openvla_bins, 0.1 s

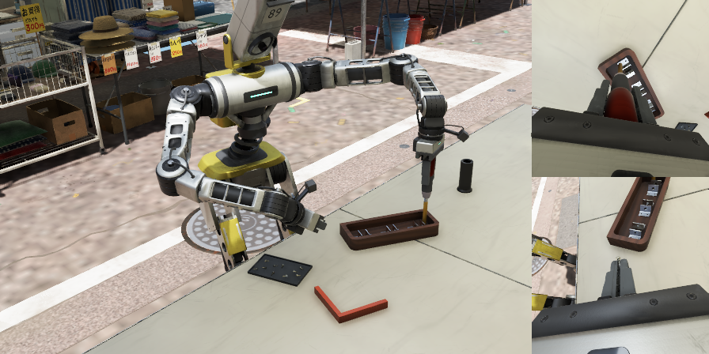R 149 130 1632, 61 29 74, 68 28 -67, 2. L 459 3 1696, 3 93 37, -52 33 -79, 35. Base. Camera 930, -6 -90 -43

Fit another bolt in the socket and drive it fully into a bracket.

128 128 128 128 128 128 10 132 126 134 115 126 135 57 128 128 128
